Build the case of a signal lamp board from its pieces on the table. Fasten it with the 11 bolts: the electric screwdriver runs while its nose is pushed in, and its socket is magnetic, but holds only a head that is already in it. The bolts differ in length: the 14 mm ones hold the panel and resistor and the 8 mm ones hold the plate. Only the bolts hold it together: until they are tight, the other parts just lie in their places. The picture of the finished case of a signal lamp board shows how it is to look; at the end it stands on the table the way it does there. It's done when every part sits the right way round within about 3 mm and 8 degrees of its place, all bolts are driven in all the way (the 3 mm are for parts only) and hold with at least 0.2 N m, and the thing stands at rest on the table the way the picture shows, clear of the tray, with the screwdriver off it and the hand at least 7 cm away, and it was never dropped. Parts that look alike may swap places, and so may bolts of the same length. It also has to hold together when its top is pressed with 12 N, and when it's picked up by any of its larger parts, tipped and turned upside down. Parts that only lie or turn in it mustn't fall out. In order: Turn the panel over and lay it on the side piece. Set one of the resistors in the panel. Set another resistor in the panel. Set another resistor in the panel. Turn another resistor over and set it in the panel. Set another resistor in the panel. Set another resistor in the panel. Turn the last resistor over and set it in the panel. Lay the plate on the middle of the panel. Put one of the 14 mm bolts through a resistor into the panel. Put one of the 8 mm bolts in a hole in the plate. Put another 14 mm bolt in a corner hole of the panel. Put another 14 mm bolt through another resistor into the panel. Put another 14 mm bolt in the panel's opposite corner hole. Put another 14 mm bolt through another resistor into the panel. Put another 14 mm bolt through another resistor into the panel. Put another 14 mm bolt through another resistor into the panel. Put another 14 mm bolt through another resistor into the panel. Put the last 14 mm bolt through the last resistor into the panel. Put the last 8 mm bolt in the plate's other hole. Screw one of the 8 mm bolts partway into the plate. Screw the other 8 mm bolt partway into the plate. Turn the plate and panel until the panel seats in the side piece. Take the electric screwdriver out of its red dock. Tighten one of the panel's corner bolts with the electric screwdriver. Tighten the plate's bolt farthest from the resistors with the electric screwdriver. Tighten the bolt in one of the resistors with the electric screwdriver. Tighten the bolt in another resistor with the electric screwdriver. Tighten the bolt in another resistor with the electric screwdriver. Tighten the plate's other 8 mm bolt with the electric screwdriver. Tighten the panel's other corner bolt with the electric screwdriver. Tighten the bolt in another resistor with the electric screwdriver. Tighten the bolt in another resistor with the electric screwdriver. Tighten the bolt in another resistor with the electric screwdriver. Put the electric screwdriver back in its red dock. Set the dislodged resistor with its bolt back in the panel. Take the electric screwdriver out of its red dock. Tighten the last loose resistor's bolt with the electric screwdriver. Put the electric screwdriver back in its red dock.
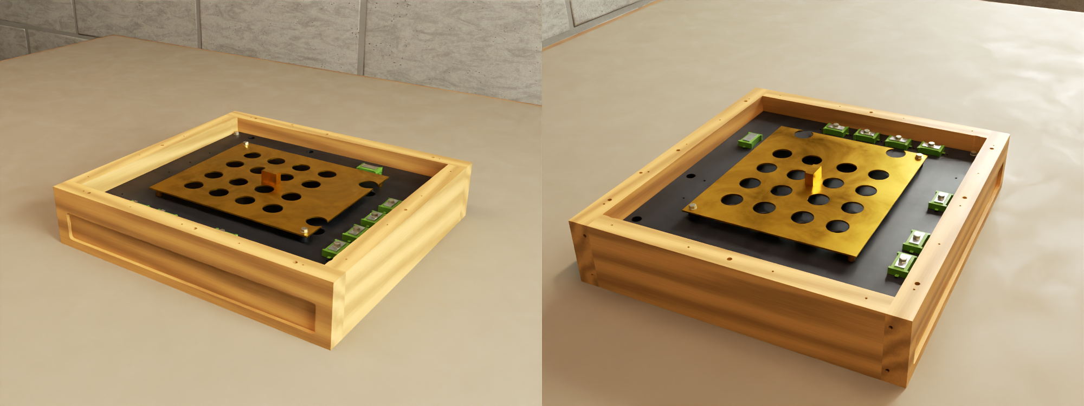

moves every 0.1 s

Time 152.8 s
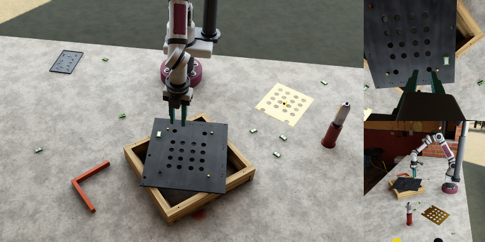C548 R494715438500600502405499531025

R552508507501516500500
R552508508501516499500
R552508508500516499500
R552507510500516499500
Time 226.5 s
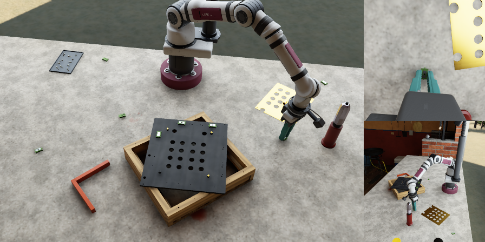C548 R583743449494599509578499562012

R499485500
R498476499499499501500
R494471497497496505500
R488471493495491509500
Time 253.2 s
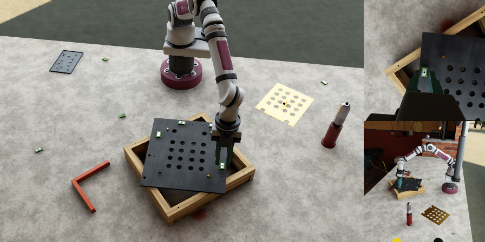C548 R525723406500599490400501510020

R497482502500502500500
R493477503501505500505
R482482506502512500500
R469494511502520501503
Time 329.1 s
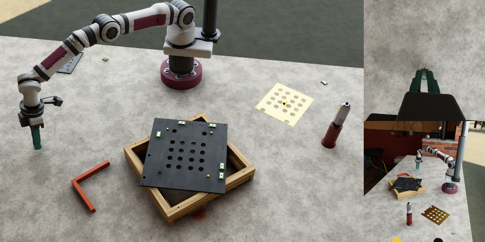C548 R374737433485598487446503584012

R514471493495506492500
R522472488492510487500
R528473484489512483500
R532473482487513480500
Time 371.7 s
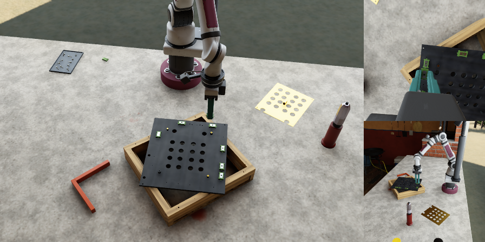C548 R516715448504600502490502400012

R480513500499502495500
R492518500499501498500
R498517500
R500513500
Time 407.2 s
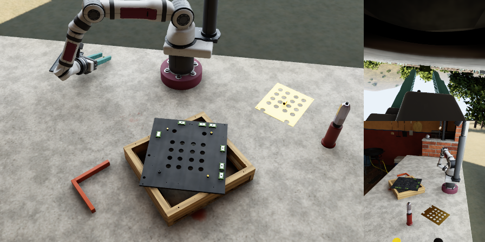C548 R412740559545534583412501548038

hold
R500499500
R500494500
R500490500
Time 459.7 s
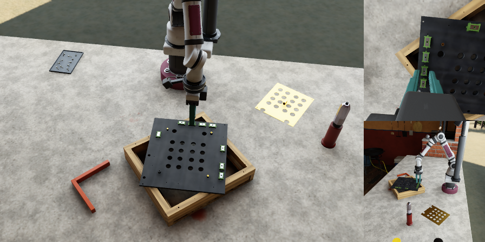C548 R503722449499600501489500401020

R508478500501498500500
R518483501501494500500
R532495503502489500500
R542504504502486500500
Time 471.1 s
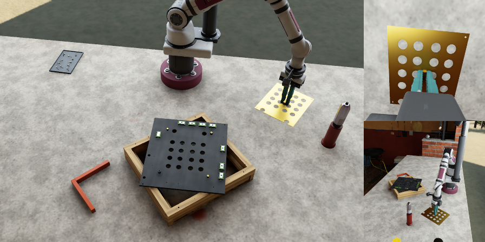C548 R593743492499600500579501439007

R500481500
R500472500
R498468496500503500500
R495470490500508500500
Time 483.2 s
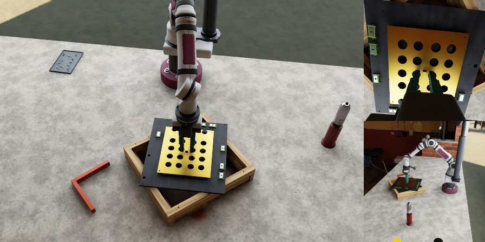C548 R499724419500600501401500511019

R499490501
R499488500
R500490500
hold
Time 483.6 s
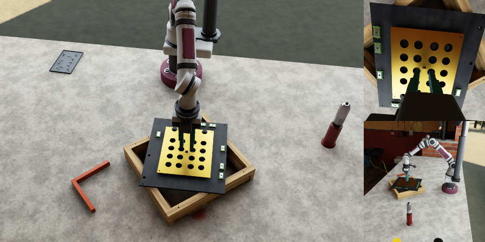C548 R499720420500600501401500511019

hold
R500500500
hold
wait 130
R499493500
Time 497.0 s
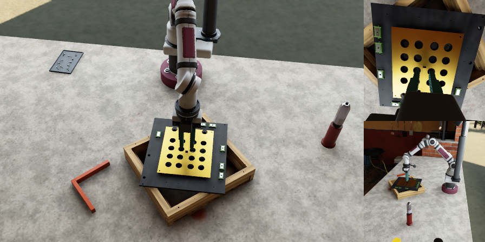C548 R499720420500600501401500511019

R498484499500501500500
R487485498500509500500
R473492498501518500500
R462498498502524500500
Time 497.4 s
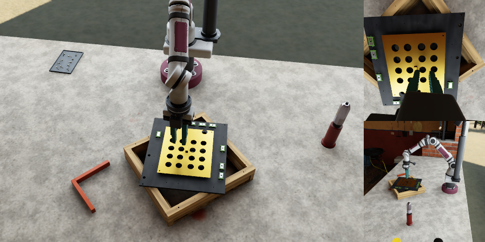C548 R491714419501600502404500528019

R457501499502527500500
R454503501501529501500
R453505504501530501500
R453505506501530501500
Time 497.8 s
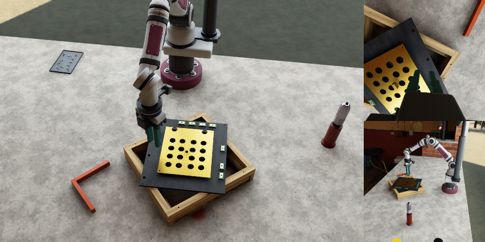C548 R474716419502600503421500561019

R453505508502529502503
R454505510502529502500
R456504511501529502500
R457504513501529501497
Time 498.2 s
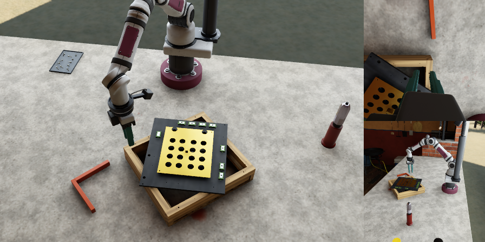C548 R452718423503600505459497591022

R457504515501529501500
R457504517502529502500
R458505518502529502500
R458505521502529501500
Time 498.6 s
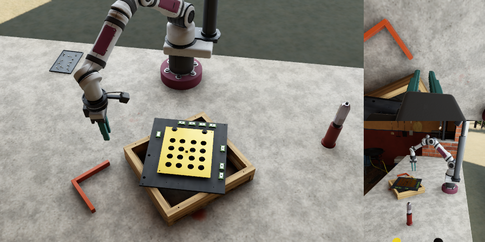C548 R434720430505600506501494600019

R459504524502529501500
R460504526502529502500
R460504526502529502503
R462504528502529502500
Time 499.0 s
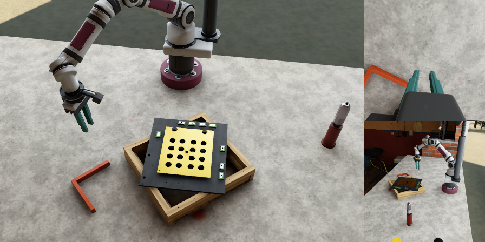C548 R419721439507600507538491592022

R464504530502529502496
R465504531502530502500
R467505532502529501500
R468504534502529501500
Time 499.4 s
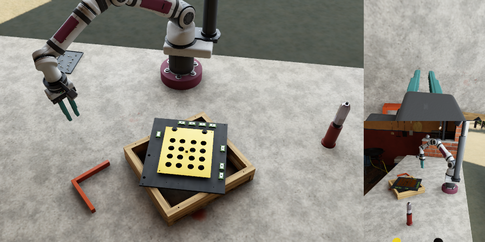C548 R402723454509599506577489563018

R468503536503529501500
R469504538503529501500
R469505538503529502500
R471505539503529502503
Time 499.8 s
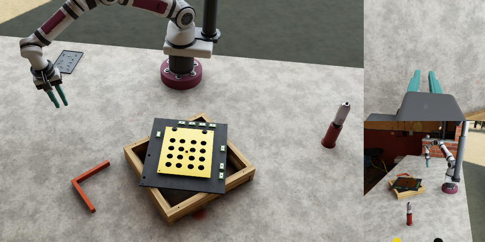C548 R388725470511599506597488523018

R474505541503529501500
R476505542502529501500
R478505543503529501496
R480504544503529501500
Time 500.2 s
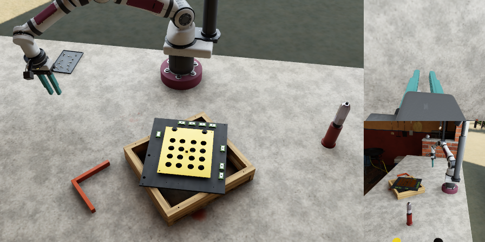C548 R378727488513599504597488480018

R481504545503529501500
R483503547503529501500
R485502548503528501500
R487502549503528500500
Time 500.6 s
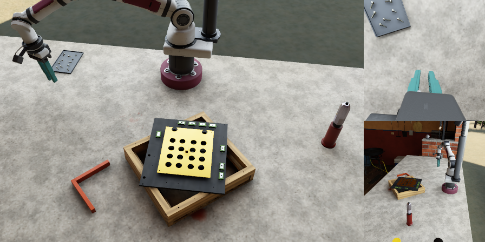C548 R371728508514599502580490441017

R489504550504529500500
R491504550504529500503
R492504549503529500500
R495505549503529500500
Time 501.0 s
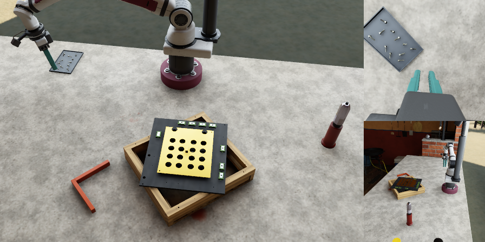C548 R367729527515599500552492415018

R497505550504529500500
R500505550504529500496
R502504549504528500500
R504505546503527500500
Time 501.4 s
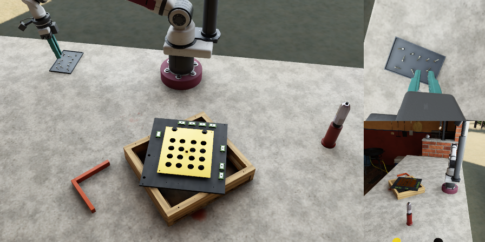C548 R366732551516599497506496400016

R505505543503525500500
R504510532503518500500
R502516517502510500500
R501517506
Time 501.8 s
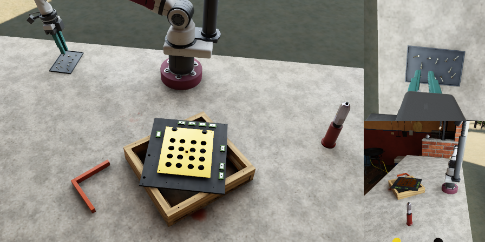C548 R368737562515599496482499402016

R501514501
R500508500
hold
hold
hold
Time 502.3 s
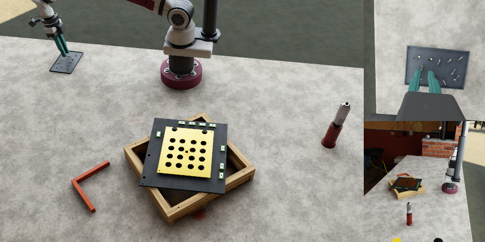C548 R368740562515599497483499402016

hold
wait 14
R500501500500500500503
hold
R501502501500501500494
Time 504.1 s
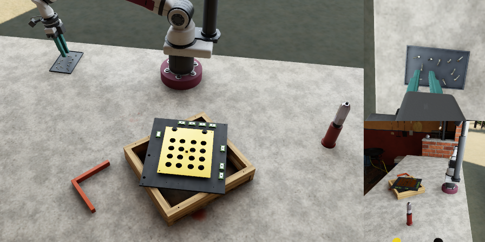C548 R368740562515599497483499402019

R501503503
R502504504500501500492
R502504503500502500500
R501504502
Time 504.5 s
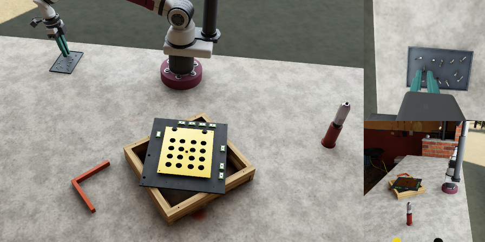C548 R369742563515599496480499402011

R501504502
R500503501
R500503500
R500503500
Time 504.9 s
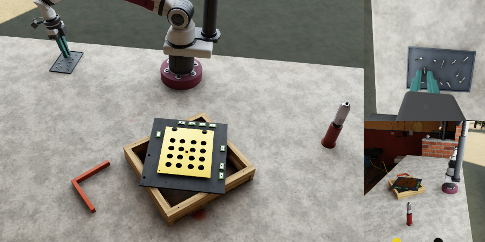C548 R369743563515599496480499402011

R500503500
R500503500
R500500500
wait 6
R500500500500500500489
hold
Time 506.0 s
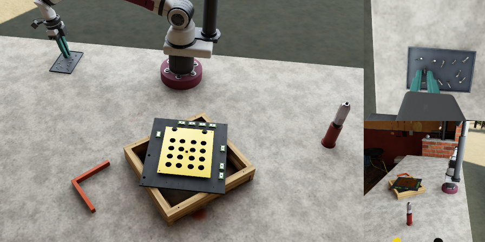C548 R369743563515599496480499402007

hold
hold
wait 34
R500494500
R500485498
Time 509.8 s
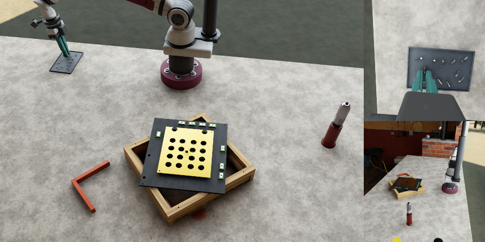C548 R369741563515599496480499402006

R500481485497493499500
R500485464494484498500
R502490448491477498500
R505493441489473499500
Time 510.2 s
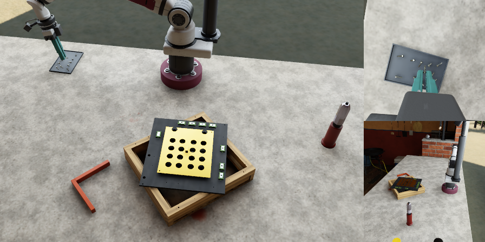C548 R369736550517598493500493400006

R508494437487472499500
R512494436487472498500
R516495437487473498500
R519495440487473499500
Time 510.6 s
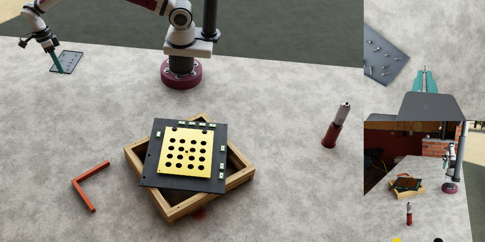C548 R375733521525596484544474414006

R521495442486473499500
R523494444486473498500
R526494447486474498500
R529495450486474498500
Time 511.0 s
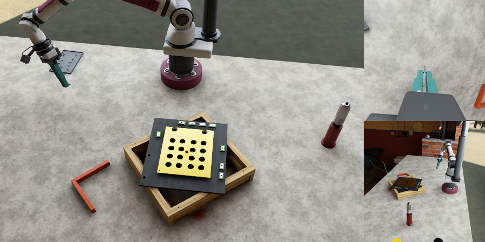C548 R386731498533591477572460443006

R531495452485474498500
R533495453485475497500
R535494455485476497500
R536493458485476498500
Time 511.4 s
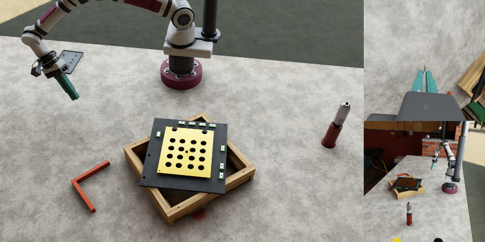C548 R400728479545585473585450482006

R538492461484477498500
R540492463484477497500
R542491466484478496500
R544492468484478496500
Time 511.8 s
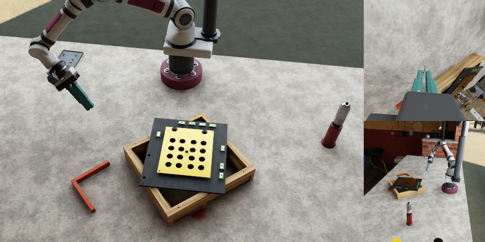C548 R415725465555579472583448517006

R545494470484479496500
R545494472484480495500
R545493476484481495500
R546493479484482495500
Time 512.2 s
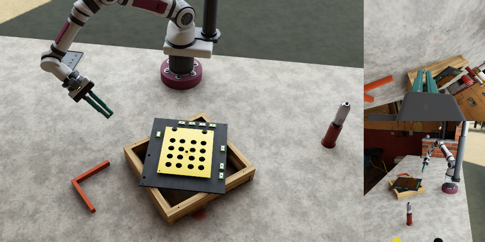C548 R437722453569568474568453556006

R547493483484483495500
R548493485483483494500
R548492487483484493500
R547492490484485493500
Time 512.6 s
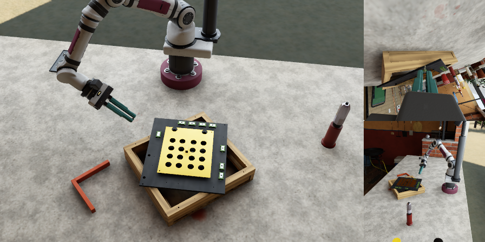C548 R457719447580556477548465580006

R547492494484486493500
R546493497484487493500
R545493500485488493500
R545493502485489493500
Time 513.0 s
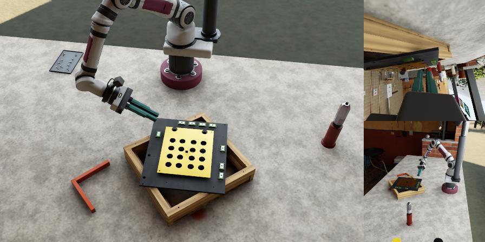C548 R474716446587545481532479593006

R544492503485490492500
R543492505486490492500
R535498506489493493500
R523506505493496495500
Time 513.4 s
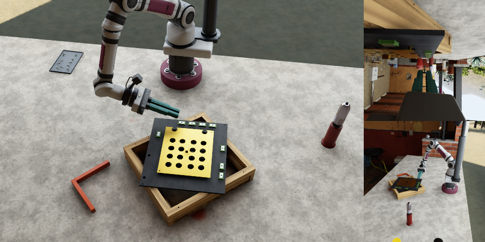C548 R493714448594532485517496598006

R512511503496498497500
R505512502
R501509502
hold
